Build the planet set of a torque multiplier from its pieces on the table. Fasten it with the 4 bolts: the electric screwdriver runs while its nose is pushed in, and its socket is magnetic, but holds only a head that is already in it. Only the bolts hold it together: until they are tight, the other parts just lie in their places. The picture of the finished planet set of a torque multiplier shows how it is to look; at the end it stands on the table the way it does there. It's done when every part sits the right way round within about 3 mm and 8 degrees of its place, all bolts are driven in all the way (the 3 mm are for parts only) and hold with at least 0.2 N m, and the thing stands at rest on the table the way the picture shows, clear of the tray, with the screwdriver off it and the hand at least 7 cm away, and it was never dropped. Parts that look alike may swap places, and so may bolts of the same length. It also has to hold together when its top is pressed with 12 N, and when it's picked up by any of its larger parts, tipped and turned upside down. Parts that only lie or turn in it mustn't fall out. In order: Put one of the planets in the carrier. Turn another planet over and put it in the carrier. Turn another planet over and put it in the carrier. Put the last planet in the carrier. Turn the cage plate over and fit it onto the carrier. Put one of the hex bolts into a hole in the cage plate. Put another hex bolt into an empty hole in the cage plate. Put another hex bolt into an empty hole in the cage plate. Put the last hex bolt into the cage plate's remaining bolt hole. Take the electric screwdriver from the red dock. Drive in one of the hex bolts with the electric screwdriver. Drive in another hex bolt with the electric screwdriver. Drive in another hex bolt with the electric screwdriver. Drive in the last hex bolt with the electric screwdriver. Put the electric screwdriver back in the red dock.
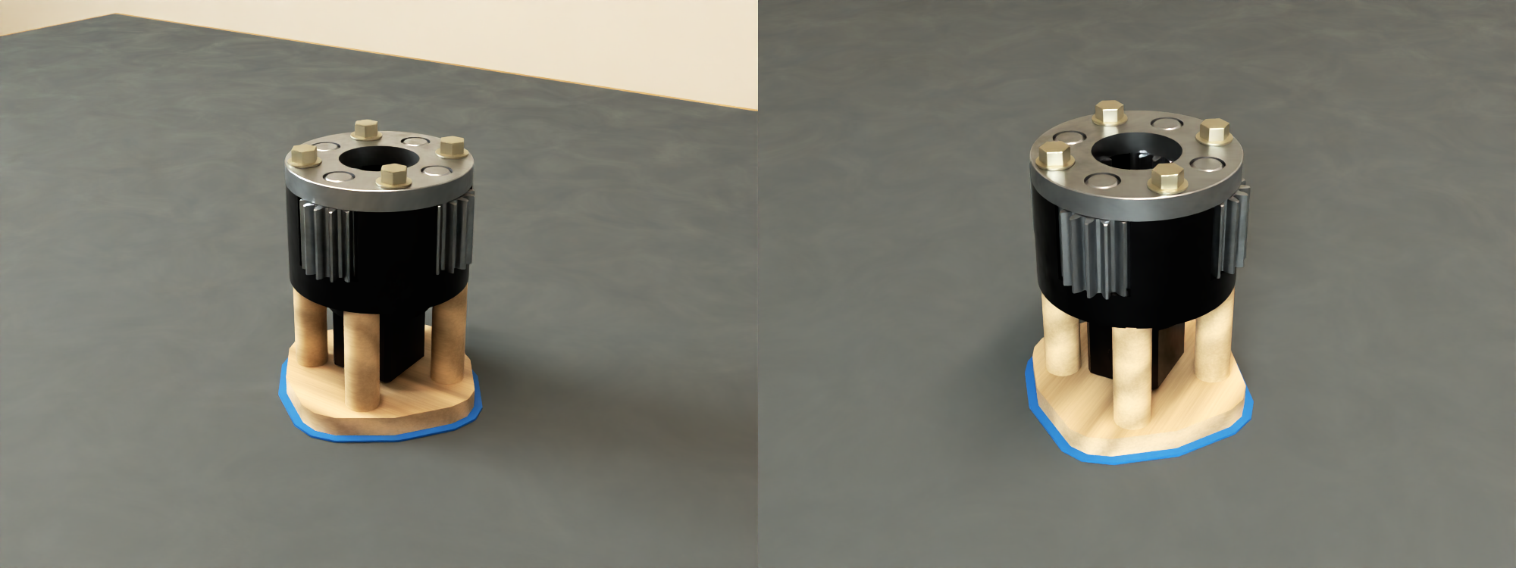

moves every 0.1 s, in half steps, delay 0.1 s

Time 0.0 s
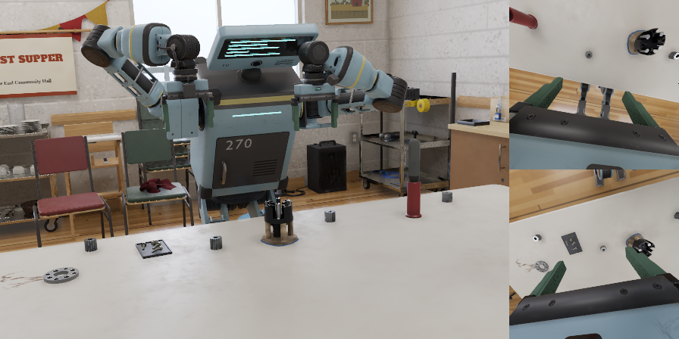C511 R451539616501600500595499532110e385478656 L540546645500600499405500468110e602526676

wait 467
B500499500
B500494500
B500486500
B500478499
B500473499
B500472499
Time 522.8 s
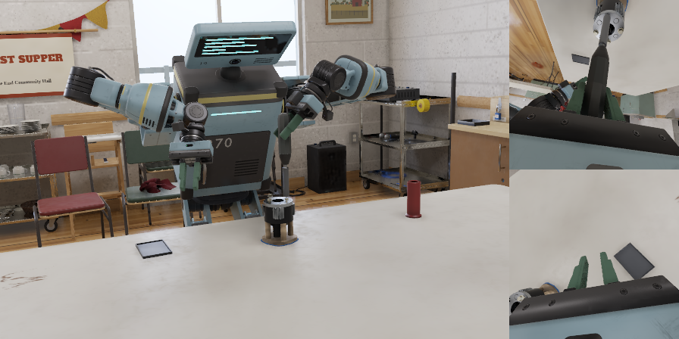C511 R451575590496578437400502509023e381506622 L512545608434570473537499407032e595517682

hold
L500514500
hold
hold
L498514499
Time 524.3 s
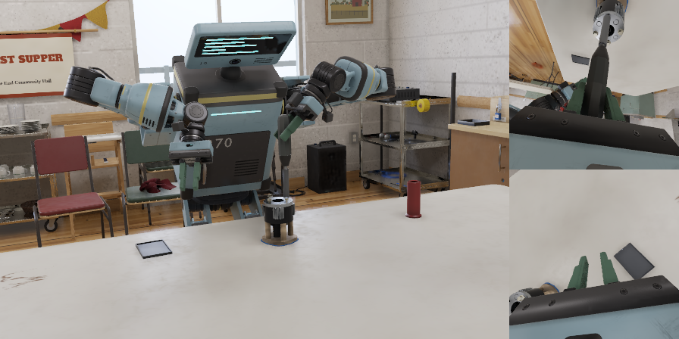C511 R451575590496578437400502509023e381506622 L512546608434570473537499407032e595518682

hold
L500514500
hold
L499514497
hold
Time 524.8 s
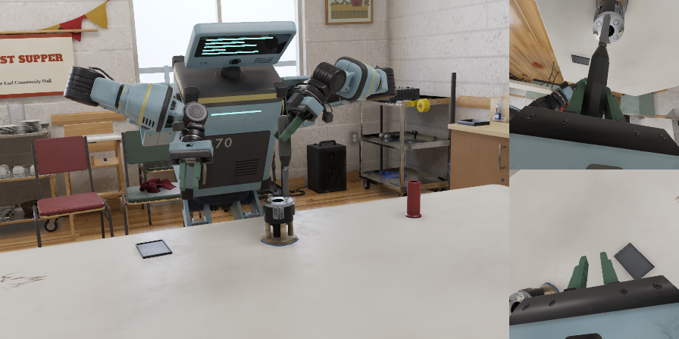C511 R451575590496578437400502509023e381506622 L512547608434570473537499407032e595518683

L500516500
hold
hold
hold
L500514500
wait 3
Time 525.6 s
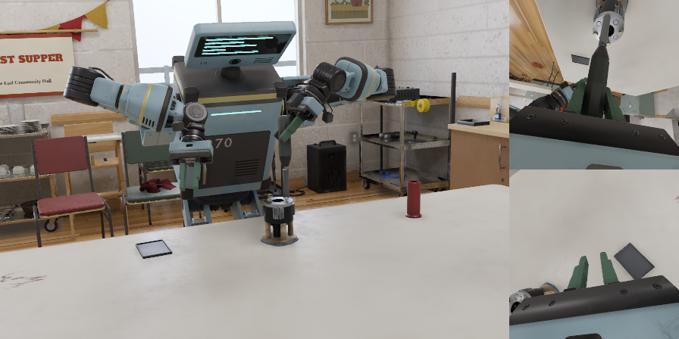C511 R451575590496578437400502509023e381506622 L512547608434570473537499407032e595518683

hold
Le476678458
Re497502501
L508514496
L511512493
L505500497
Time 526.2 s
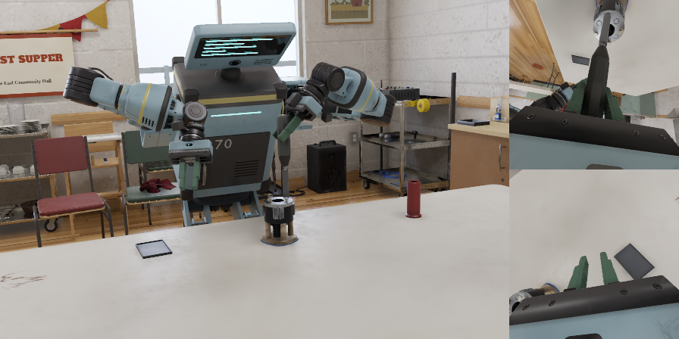C511 R451575589496578437400502509023e380507622 L511547607434570473537499407032e593537677

L500484500
L498472499
L494462494
L477474482
L462490468
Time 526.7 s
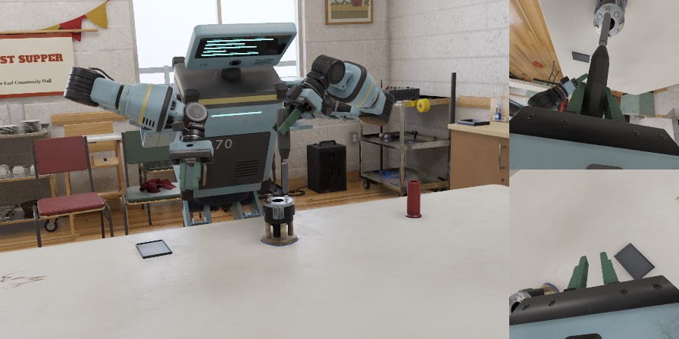C511 R451574590496578437400502509023e381507622 L509541605434570473537500407032e590535674

L456498460
L462500462
L473504474
L484506486
L492506493
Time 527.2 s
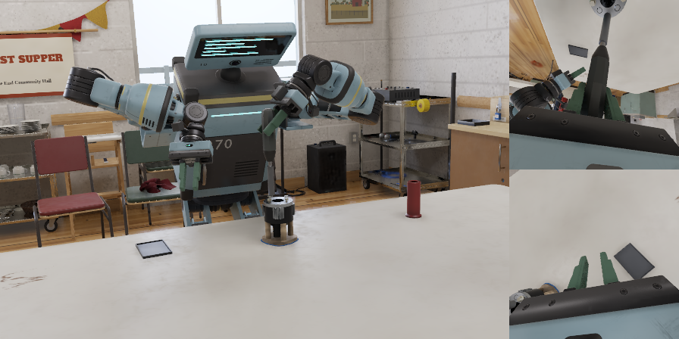C511 R451575589496578437400502509023e381507622 L500541597434570473537500407032e581534667

hold
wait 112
L500498500
L498502499
L498506499
L498510499
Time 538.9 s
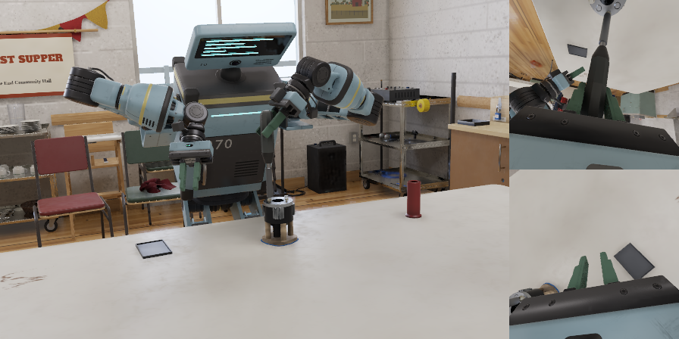C511 R451575589496578437400502509023e380507622 L500542597434570473537500407032e581534667

L500512500
L500516500
hold
L500512500
L500514500
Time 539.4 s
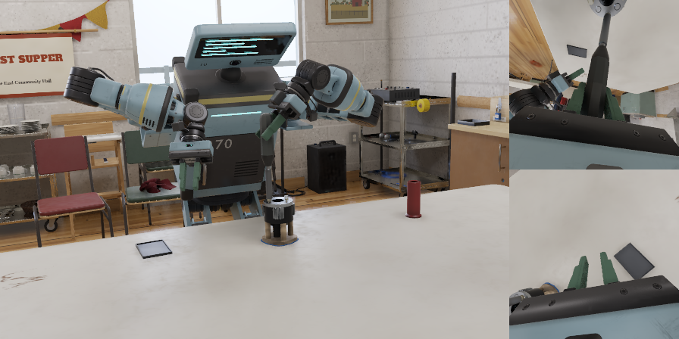C511 R451575590496578437400502509023e380507622 L500544597434570473537499407032e581536667

hold
L500510500
L501512498
L501512498
hold
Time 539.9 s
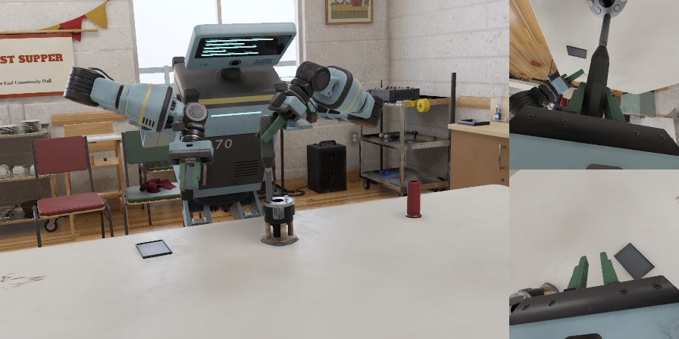C511 R451575590496578437400502509023e380507622 L500545597434570473537499407032e581536667

L500512500
hold
L501512498
L501514498
hold
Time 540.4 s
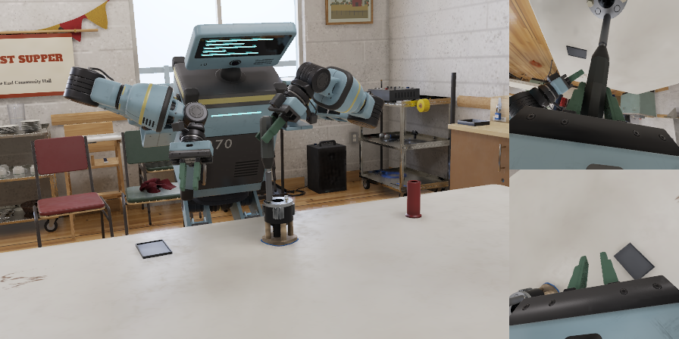C511 R451575590496578437400502509023e380507622 L500546597434570473537499407032e581536667

hold
L500514500
hold
L501514498
L501514498
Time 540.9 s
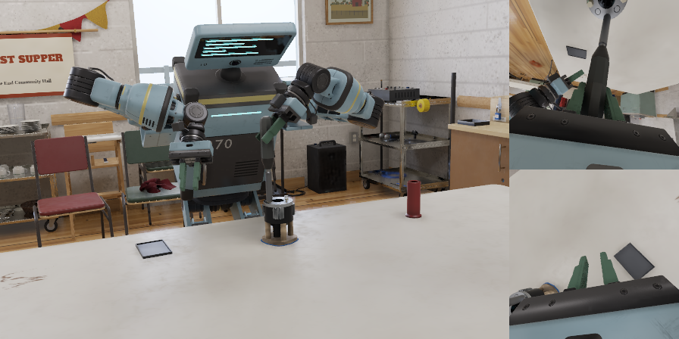C511 R451575590496578437400502509023e380507622 L500546597434570473537499407032e581537667

hold
hold
L501514498
hold
L500514500
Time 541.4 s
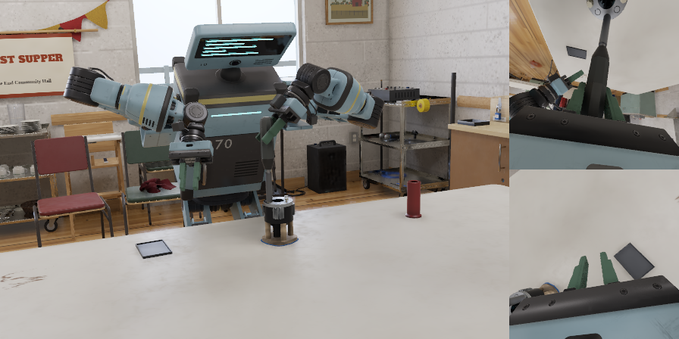C511 R451575590496578437400502509023e380507622 L500546597434570473537499407032e581537667

L500514500
L501514498
L501514498
hold
L500516500
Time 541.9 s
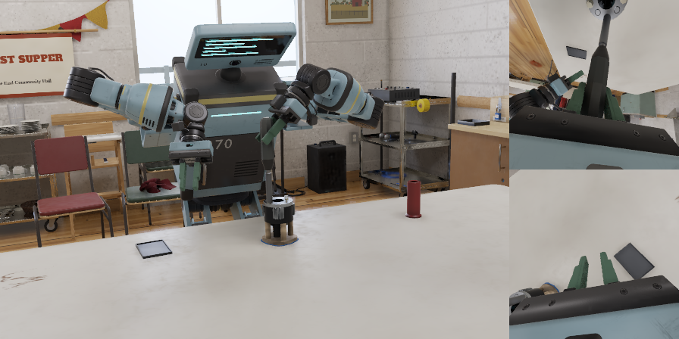C511 R451575590496578437400502509023e380507622 L500547597434570473537499407032e581537667

hold
hold
hold
hold
hold
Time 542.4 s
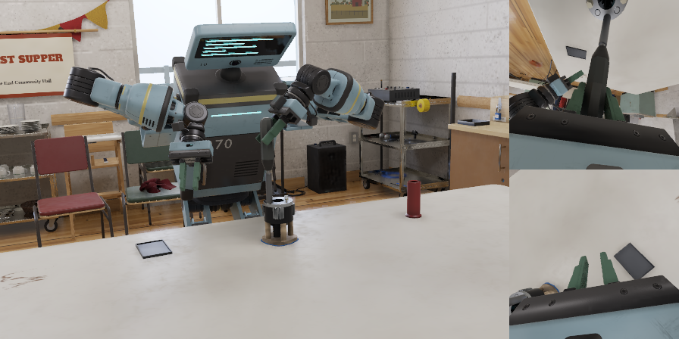C511 R451575590496578437400502509023e380507622 L500547597434570472538499407032e581537667

hold
L501516498
hold
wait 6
Le479554489
hold
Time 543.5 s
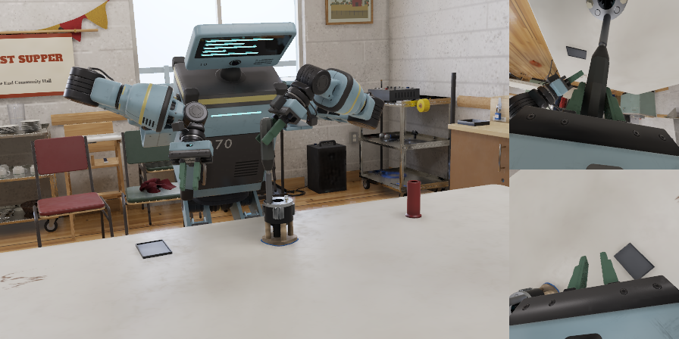C511 R451575590496578437400502509023e380507622 L500547597434570473537499407032e580541666

hold
hold
L500506500
L498490499
L499474502
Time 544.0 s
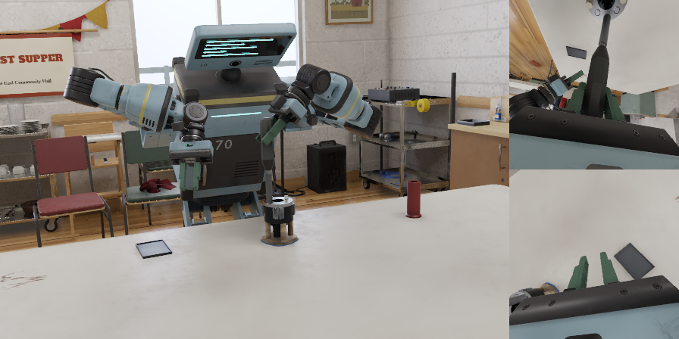C511 R451575589496578437400502509023e380507622 L500546597434570473537499407032e579542665

L499464508
L499462527
L500482549
L504498552
L504506539
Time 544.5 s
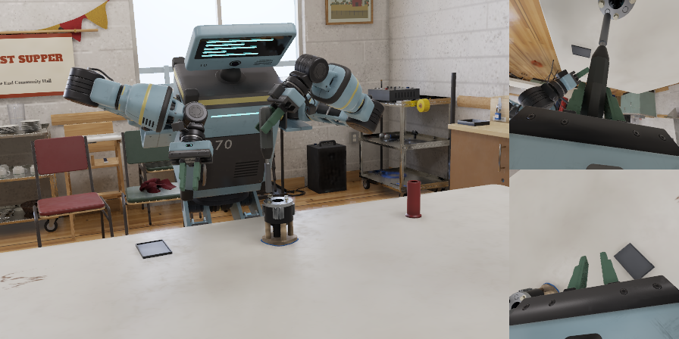C511 R451575590496578437400502509023e380507622 L500540605434570473537499407032e582540668

L502506524
hold
hold
hold
hold
hold
